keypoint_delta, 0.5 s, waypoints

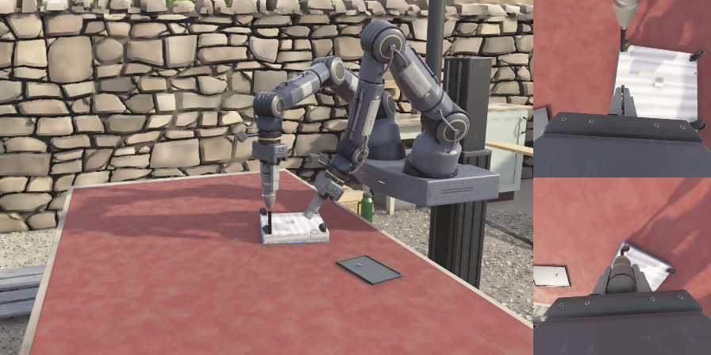R 3 355 1382, -1 100 -1, -57 0 82, 36. L 116 451 1400, -56 82 -7, -11 1 99, 2. Base. Camera 531, 0 24 97, 100 2 0

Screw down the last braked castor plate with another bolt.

R500504501479499529520499470 L498538511493494494492495503 B500500500
